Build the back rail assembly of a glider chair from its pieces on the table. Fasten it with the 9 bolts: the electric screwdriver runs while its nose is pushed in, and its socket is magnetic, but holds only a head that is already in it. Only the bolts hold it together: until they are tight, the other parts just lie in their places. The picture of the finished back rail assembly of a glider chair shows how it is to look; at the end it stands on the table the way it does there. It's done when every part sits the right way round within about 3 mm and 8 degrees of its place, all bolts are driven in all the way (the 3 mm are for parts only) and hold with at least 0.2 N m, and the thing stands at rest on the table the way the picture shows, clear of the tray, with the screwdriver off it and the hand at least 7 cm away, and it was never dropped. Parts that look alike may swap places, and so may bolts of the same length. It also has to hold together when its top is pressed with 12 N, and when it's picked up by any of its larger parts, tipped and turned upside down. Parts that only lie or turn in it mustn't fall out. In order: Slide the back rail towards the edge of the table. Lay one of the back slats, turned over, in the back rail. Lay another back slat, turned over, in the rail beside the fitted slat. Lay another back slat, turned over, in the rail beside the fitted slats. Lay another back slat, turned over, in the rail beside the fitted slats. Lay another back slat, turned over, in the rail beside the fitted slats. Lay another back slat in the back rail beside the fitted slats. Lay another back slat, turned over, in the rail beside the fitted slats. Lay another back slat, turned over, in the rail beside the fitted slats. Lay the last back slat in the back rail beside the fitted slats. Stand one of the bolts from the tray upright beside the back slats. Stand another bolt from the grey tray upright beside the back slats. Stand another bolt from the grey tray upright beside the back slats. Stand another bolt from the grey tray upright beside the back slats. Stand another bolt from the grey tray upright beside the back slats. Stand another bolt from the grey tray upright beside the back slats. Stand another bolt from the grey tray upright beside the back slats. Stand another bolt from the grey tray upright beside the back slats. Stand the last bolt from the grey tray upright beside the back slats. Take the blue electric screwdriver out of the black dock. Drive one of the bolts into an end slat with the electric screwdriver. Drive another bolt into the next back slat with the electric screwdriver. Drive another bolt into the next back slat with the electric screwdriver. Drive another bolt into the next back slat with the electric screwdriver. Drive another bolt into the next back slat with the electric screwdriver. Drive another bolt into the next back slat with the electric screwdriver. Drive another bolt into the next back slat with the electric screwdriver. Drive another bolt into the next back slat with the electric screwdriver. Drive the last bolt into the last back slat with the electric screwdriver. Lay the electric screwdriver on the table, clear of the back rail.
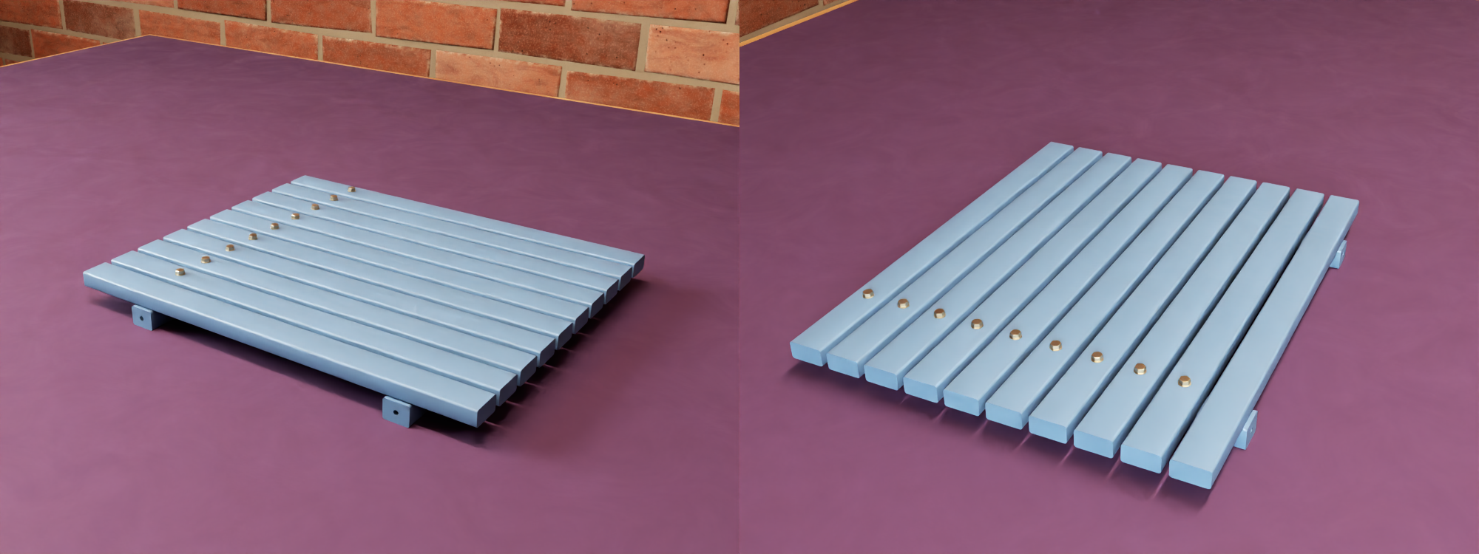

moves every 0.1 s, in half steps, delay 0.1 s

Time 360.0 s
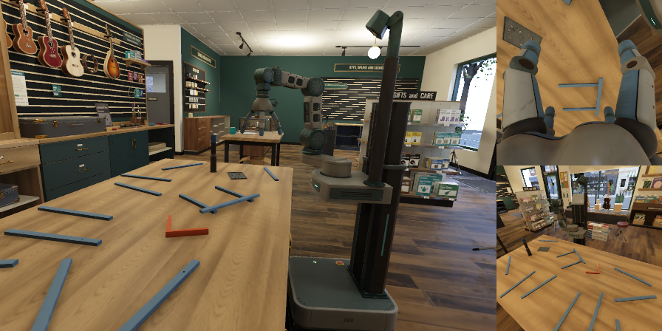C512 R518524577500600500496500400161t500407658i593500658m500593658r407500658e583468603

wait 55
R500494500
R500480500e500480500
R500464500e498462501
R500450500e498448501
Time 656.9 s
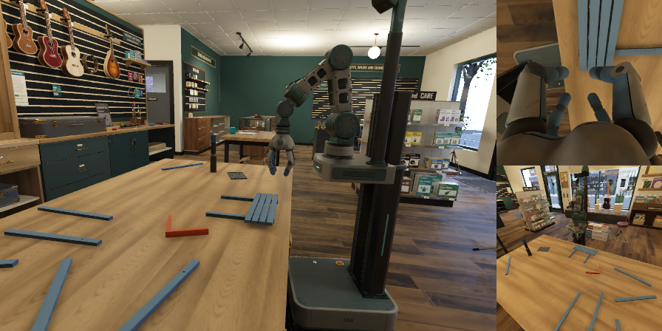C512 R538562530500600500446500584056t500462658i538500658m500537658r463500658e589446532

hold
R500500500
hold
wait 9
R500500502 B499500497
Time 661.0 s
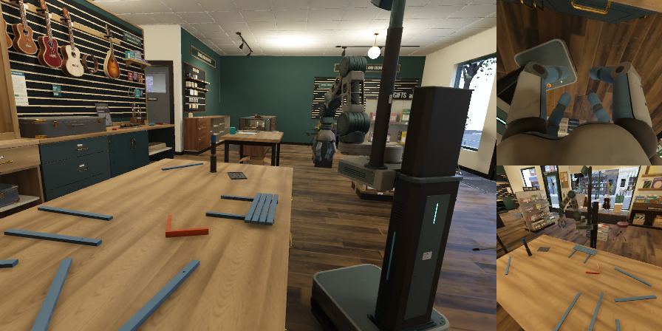C512 R617563622500600500576500565056t500462658i538500658m500537658r463500658e624447572

R492500494500496500500 B480502435
R491500495 B482502439
R488500497500496500500 B483502444
R486500497500496500500 B484502448
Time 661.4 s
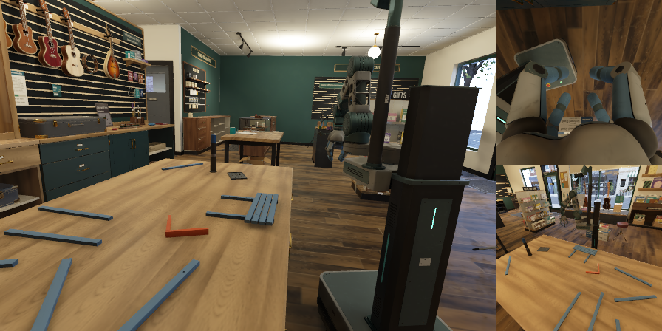C512 R634563622500600500586500551056t500462658i538500658m500537658r463500658e632447571

R485500493500496500500 B486501453
R485500494500496500500 B488501458
R484500496500496500500 B489501463
R484500497500496500500 B491501468
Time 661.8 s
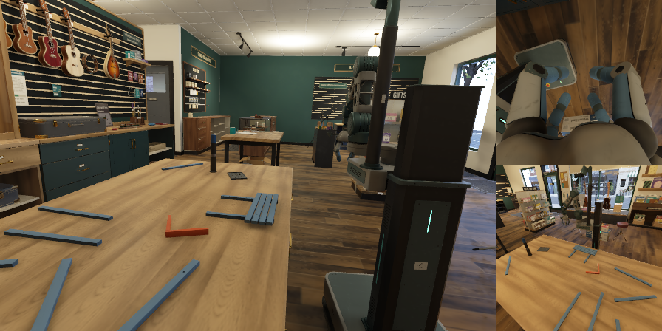C512 R644563619501600500591500541056t500462658i538500658m500537658r463500658e636447569

R482500495500494500500 B493501474
R482500495500494500500 B495501480
R482500496500494500500 B496501486
R482500496500496500500 B498501493
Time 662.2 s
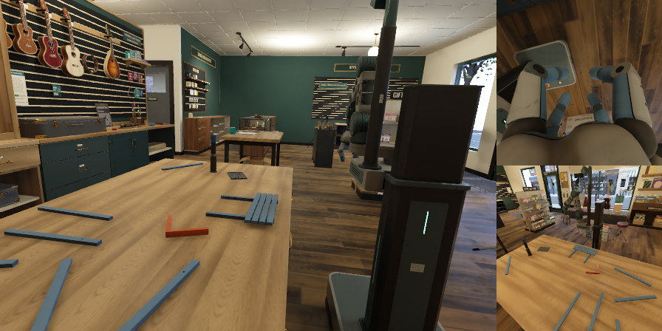C512 R646563617501600500592500538056t500462658i538500658m500537658r463500658e637447567

R482500496500496500500 B502501498
R484500496500494500500 B508501499
R490500498 B517501498
B526501496
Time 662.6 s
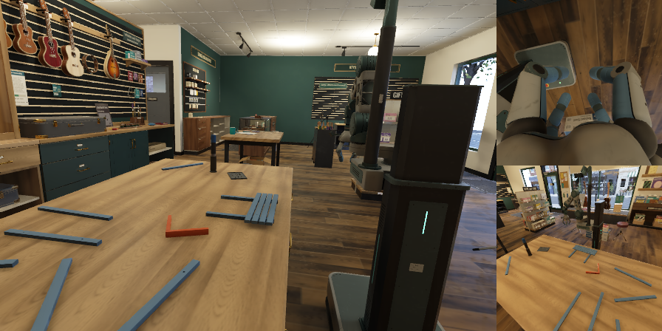C512 R643562618501600500591499542056t500462658i538500658m500537658r463500658e637447569

R504502504 B534500492
R508502504500502500500 B542500490
R508500504 B549500492
R502500502 B555500493
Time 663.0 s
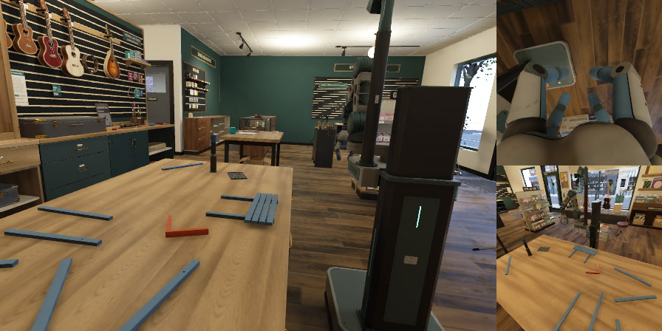C512 R647563637501600500591499541056t500462658i538500658m500537658r463500658e640447587

B559499493
R500500500 B563499493
B566499495
R500500500 B568499496
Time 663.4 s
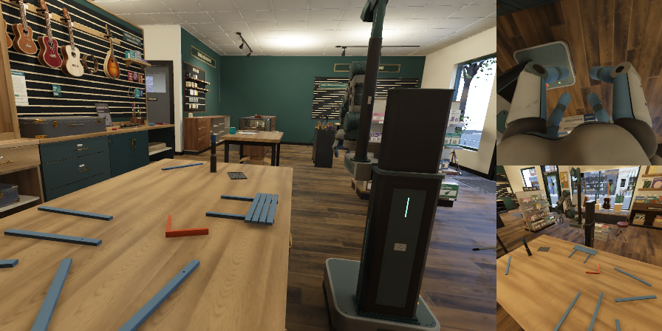C512 R651563661501600500591499541056t500462658i538500658m500537658r463500658e645447614

B569498496
R498500498 B568498496
B565498499
R496500498500498500500 B562499501
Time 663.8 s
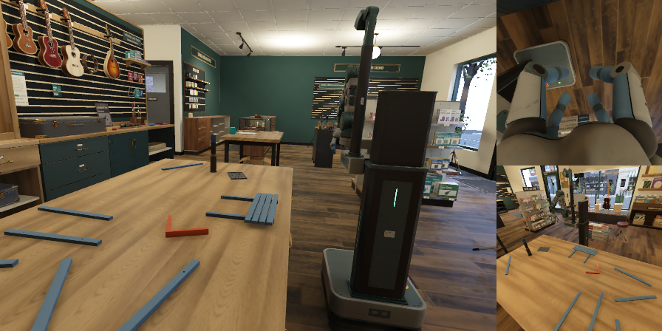C512 R658563691501600500592499540056t500462658i538500658m500537658r463500658e651447644

R496500498 B558499502
R496500498500498500500 B553499501
B547499501
B539499502
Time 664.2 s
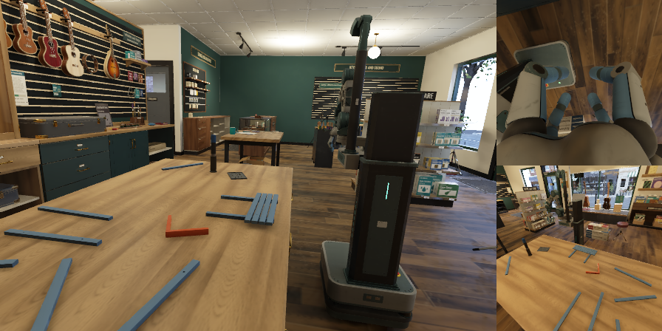C512 R661563715501600500591499541056t500462658i538500658m500537658r463500658e655447667

B531499502
B523499502
B515499502
R498498498
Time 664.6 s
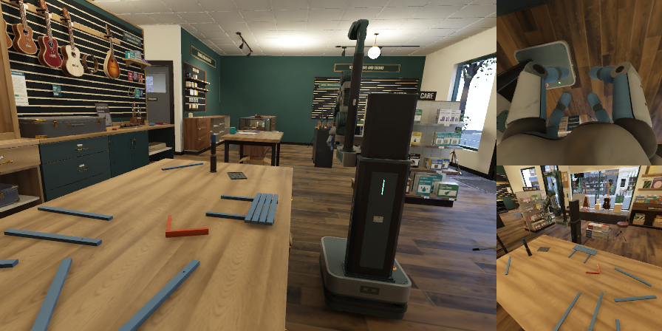C512 R664563728501600500591499541056t500462658i538500658m500537658r463500658e657447678

B502499504
R494498498500498500500 B502499509
R492502500500496500500 B504499516
R486502496500496500500 B507499523
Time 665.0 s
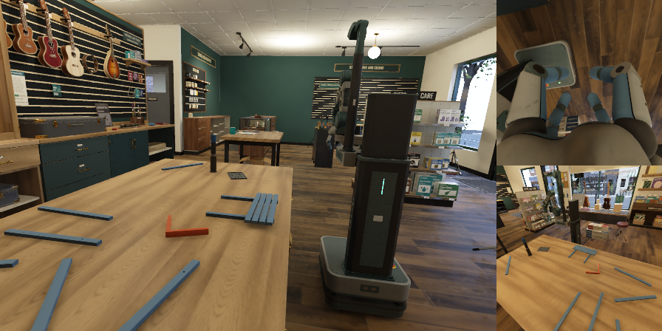C512 R661563729501600500590500544056t500462658i538500658m500537658r463500658e655447678

R480500492500494500500 B509499530
R478500493500494500500 B511499537
R481500491500494500500 B513500543
R483500490500494500500 B515500550
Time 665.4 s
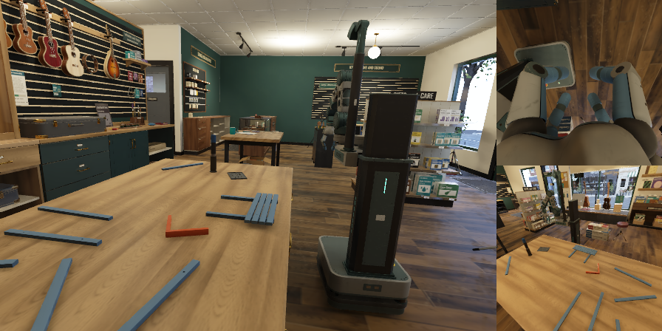C512 R649563728501600500583499555056t500462658i538500658m500537658r463500658e650446677

R483500492500494502500 B516500556
R483498491500494502500 B518500561
R484498489500494500500 B520501567
R484500488500494500500 B521501573
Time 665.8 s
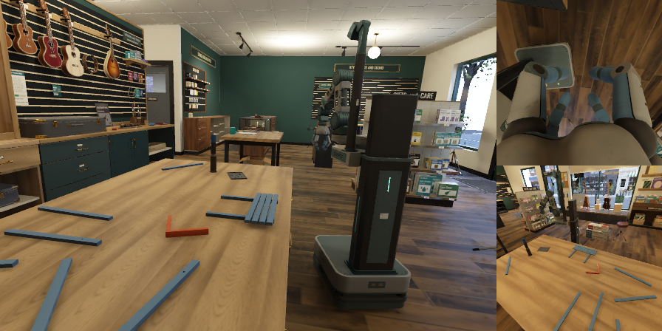C512 R632562725500600500570500571056t500462658i538500658m500537658r463500658e644446676

R486500490500494500500 B522501576
R491500490 B523501579
R492500492500498500500 B524502584
R492500489500496500500 B525502587
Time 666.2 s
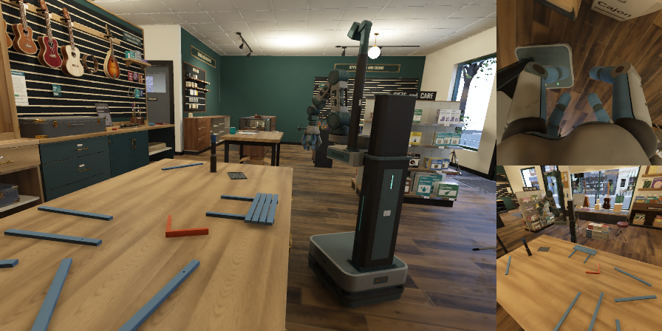C512 R609563716500600500547500588056t500462658i538500658m500537658r463500658e636446673

R493500492 B526502587
R496500495500498500500 B526502588
R497500498 B526503590
R498500496 B526503590
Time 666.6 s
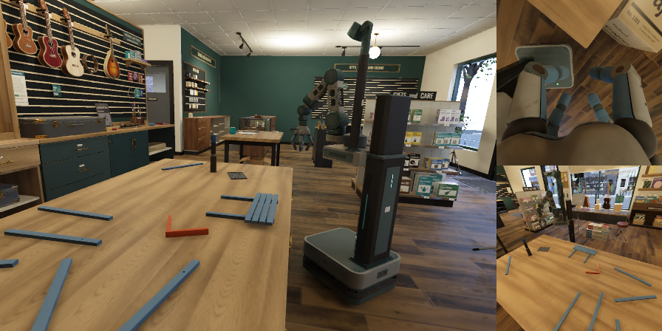C512 R593563705501600500525500597056t500462658i538500658m500537658r463500658e629446668

B527503587
R501500501 B526503585
R501500504 B526503583
R501500504500502500500 B525503580
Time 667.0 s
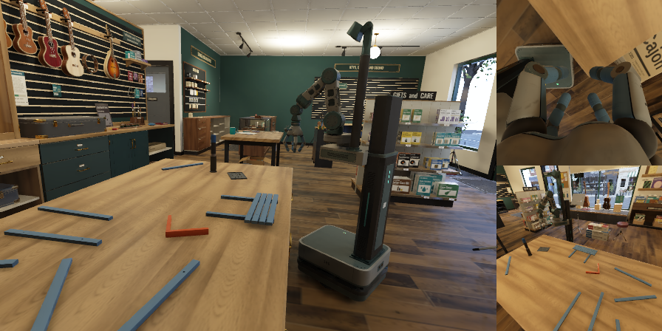C512 R579563688500600500499500600056t500462658i538500658m500537658r463500658e622446663

R501500509 B524503577
R500500509500502500500 B523502574
R500498509500504500500 B522502569
R499500513500504500500 B521502565
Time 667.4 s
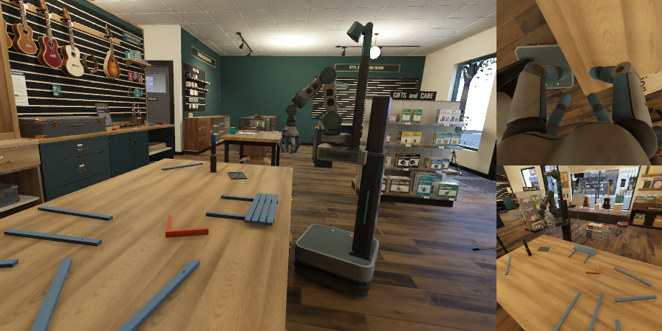C512 R569563672500600500477500597056t500462658i538500658m500537658r463500658e617446658

R500500513500504500500 B519502561
R499500513500504500500 B517502555
R497500515500504500500 B516502550
R497500517500504500500 B515502545
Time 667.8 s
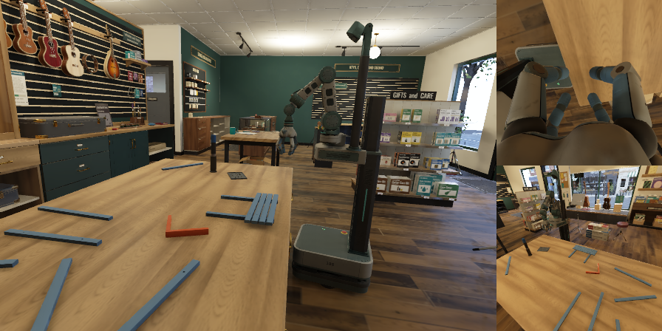C512 R564563660500600500462500592056t500462658i538500658m500537658r463500658e614446653

R496500517500506500500 B513502539
R495498516500506500500 B511501533
R495500516500506500500 B508501527
R495500518 B506501521
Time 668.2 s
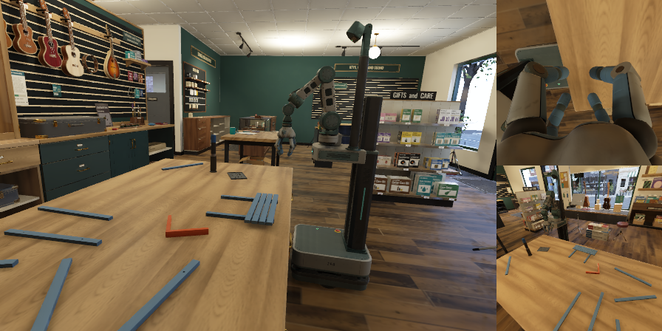C512 R561563654501600500455500589056t500462658i538500658m500537658r463500658e611446651

R494500518500504500500 B505501516
R494500518500506500500 B503501509
R494500518500506500500
R496498518500506500500
